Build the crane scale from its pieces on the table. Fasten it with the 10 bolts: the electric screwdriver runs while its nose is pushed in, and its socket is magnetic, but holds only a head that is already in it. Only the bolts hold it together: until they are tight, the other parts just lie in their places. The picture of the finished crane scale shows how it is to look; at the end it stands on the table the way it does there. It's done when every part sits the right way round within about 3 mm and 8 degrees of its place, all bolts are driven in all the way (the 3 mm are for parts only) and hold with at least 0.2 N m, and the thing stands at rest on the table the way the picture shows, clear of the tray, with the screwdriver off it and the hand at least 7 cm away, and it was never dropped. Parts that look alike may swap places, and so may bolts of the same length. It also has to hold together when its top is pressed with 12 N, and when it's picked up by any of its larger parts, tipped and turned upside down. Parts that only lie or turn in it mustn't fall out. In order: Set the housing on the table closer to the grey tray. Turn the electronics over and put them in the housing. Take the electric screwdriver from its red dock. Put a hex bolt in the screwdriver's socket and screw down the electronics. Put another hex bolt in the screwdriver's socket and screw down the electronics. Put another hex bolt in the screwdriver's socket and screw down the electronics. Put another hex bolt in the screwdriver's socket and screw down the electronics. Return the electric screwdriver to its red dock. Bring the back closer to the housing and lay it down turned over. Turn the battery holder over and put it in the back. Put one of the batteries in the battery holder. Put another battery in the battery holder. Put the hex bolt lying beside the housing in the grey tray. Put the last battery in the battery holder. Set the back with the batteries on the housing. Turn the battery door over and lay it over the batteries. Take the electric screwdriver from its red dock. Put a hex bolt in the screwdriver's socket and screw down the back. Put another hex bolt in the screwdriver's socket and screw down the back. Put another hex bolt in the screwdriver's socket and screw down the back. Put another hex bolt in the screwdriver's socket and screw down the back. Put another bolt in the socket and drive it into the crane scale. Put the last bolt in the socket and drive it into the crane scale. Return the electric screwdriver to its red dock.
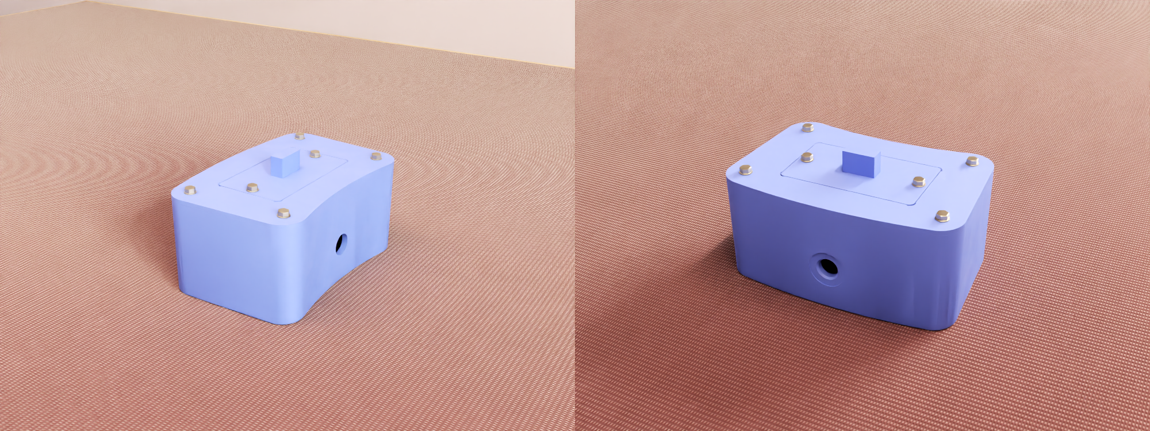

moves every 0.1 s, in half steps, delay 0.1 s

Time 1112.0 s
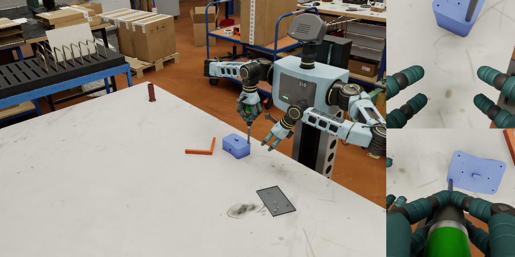C531 R549686578497600498425500566000t520495626i519505626m481512629r481485630e513650643 L567708556459587526554500584054t519535618i519465618m481465618r481535618e653671499

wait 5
R500498502498500500500 L500500498t500493494i500508494m500508494r500492494
R495498505495500495500 L500506480497504495500t500489491i500511491m500511491r500489491
R488496512490500490500 L499512455493508493500t500490492i500511492m500511492r500490492
R477498522481500480500 L498520426488514488500t500491496i500509496m500509496r500491496
R466500530475500473500 L496526404483518484500t500490499i500510498m500510498r500490498
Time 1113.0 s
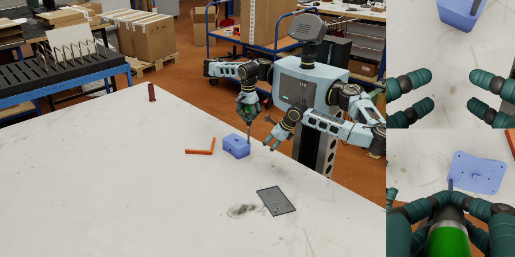C531 R547686579501600495425504566000t520495626i519505626m481512629r481485630e512651645 L566709552462589525556500583033t519524610i519475610m481475610r481525610e653671499

R460502537470500466500 L495528387479520480500t500488500i500513500m500513500r500488500
R458506539468500463500 L495526379478522479500t500499500i500503499m500503499r500497499
R458510539468500463500 L496524375478524479500t500497498i500506497m500506497r500494497
R460514537470500466500 L498522375478524479500t500494496i500509494m500509494r500491494
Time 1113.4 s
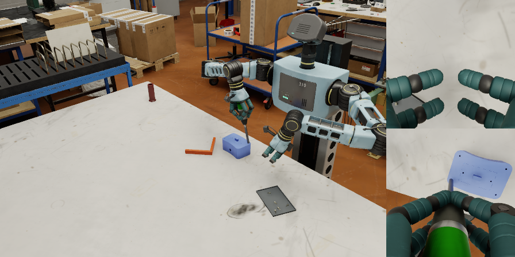C531 R542686584519596479428528563000t520495626i519505626m481512629r481485630e510658661 L566713534474595520565502576015t519516609i519485609m481485609r481516609e653670499

R468510530475500473500 L502524376478524479500t500492496i500511494m500511494r500489494
R475504524481500480500 L503528378476522479500
R480488519 L502530376476522479500t500496499i500505498m500505498r500495498
R481472515498500498500 L498530371476522479500t500502503i500495505m500495505r500504505
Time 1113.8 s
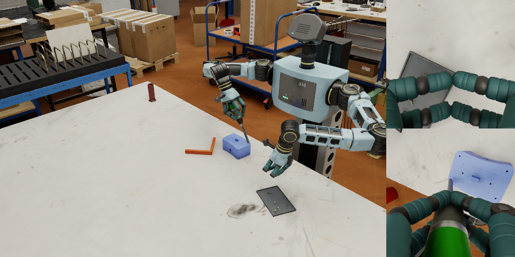C531 R537688588532589467433545559000t520495626i519505626m481512629r481485630e512664676 L566717516485598513574503567000t519509605i519494604m481494604r481507604e650670499

R476446508513500515500 L498530373478522479500t500503504
R469424500528500532500 L499532382477522481500
R465406491540500544500e488418394 L502538407481516484500
R466400485545500552500e499394388 L502542435486512489500i500499501
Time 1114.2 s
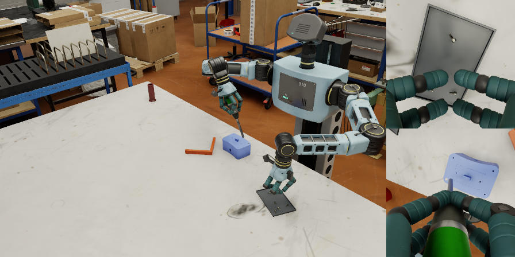C531 R532680589525593473430536561000t520495626i519505626m481512629r481485630e511661674 L565723494499600501583500556005t519511609i519490608m481489608r481510608e644670500

R474410485542500547500e512390405 L501544465
R482428488533502539500e520404427 L501542486
R489452494521502527500 L500530498
hold
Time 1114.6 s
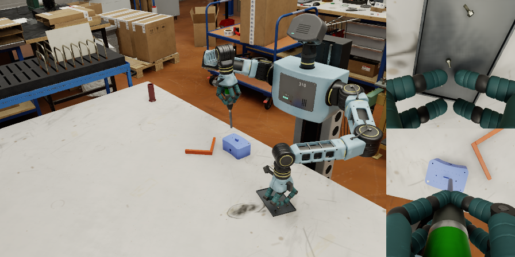C531 R527668587505600493425508565000t520495626i519505626m481512629r481485630e512645659 L565729487503600497585499553006t519511609i519489609m481489609r481511609e640671500

L500506502
hold
hold
hold
hold
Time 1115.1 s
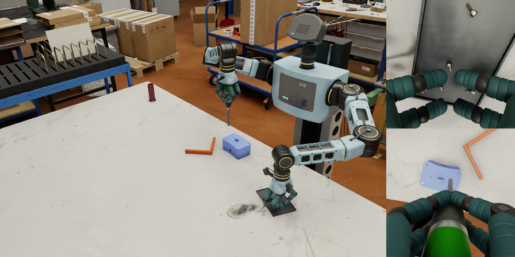C531 R526665587498600498425500566000t520495626i519505626m481512629r481485630e513641656 L565732487502600496585500553006t519511609i519489609m481489609r481511609e640672500

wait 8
L502502500
L500506498
L500510498
L500512500
L500512502
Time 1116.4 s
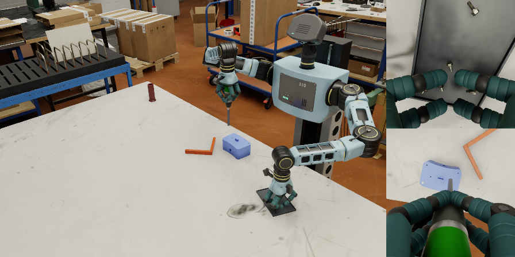C531 R526665587498600498425500566000t520495626i519505626m481512629r481485630e513641656 L565733487502600496585500553006t519511609i519489609m481489609r481511609e640672501

L502510502
L502510502
L502510502
L502508502
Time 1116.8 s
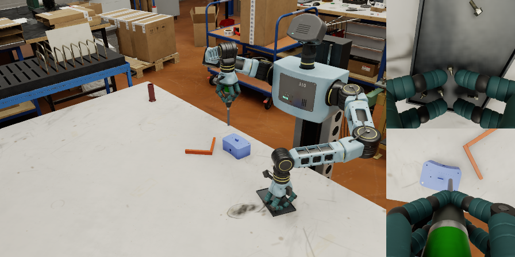C531 R526665587498600498425500566000t520495626i519505626m481512629r481485630e513641656 L565735487502600496585500553006t519511609i519489609m481489609r481511609e640673501

hold
hold
L500502500
hold
hold
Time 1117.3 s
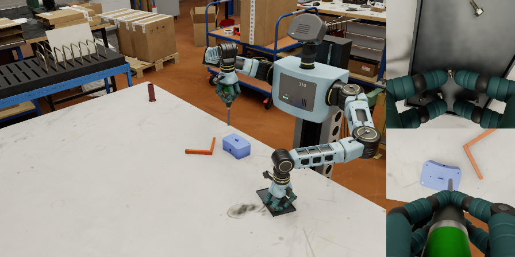C531 R526665587498600498425500566000t520495626i519505626m481512629r481485630e513641656 L565736487502600496585500553005t519511609i519489609m481489609r481511609e640674501

Li500499501
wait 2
Lt500500501
Lt500496501i500504501m500505500r500495500
hold
Lt500495500i500504500
Lt500499500i500501500m500501500r500499500
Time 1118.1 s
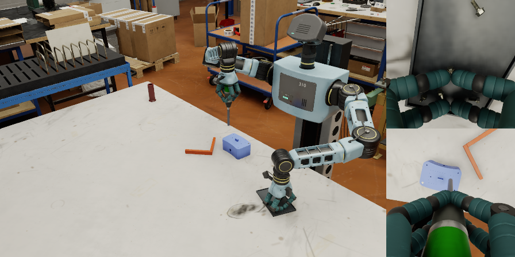C531 R526665587498600498425500566000t520495626i519505626m481512629r481485630e513641656 L565736487502600496585500553000t519507609i519493609m481492609r481507609e639674501

Lt500499499i500503498m500503498r500497498
Lt500498499
L504500503
Lt500499500
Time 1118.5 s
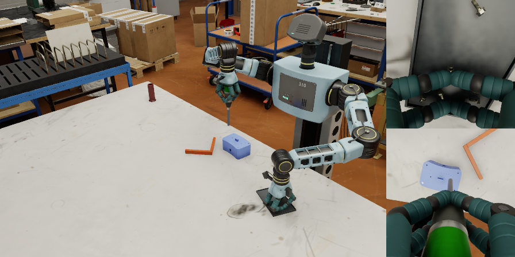C531 R526665587498600498425500566000t520495626i519505626m481512629r481485630e513641656 L565736487502600496585500553000t519505608i519495607m481493608r481506608e639674501

Lr500497498
Lm500503498
hold
Lt500499500i500502499m500504498r500496498
hold
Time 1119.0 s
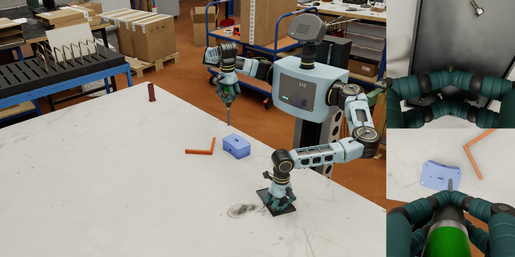C531 R526665587498600498425500566000t520495626i519505626m481512629r481485630e513641656 L565736487502600496585500553000t519505608i519495607m481493608r481506608e640674501

hold
Li500503499
Lt500499499
hold
Lt500498499m500504497
Li500504498m500505497r500495497
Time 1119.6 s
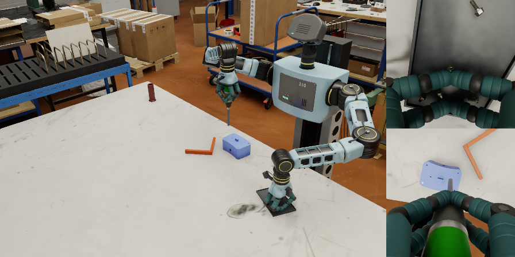C531 R526665587498600498425500566000t520495626i519505626m481512629r481485630e513641656 L565736487502600496585500553000t519505608i519495608m481494609r481506609e640674501

Lt500497498m500506496r500495496
L502496500i500505497r500494496
L502486500m500507495r500493495
L502474500t500496497i500506496
L502466502i500507496m500508495r500492495
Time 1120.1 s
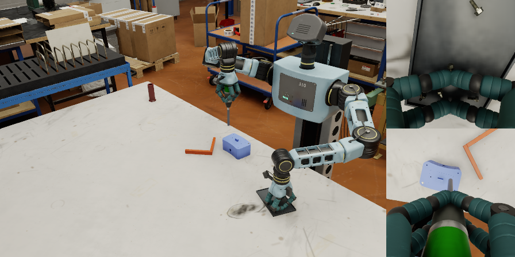C531 R526665587498600498425500566000t520495626i519505626m481512629r481485630e513641656 L565735487502600496585500553000t519505608i519495608m481494608r481505609e640673501

L503466505t500495497i500507495m500508494r500492494
L503476505t500495496i500508494m500509493r500491493
L502486502
hold
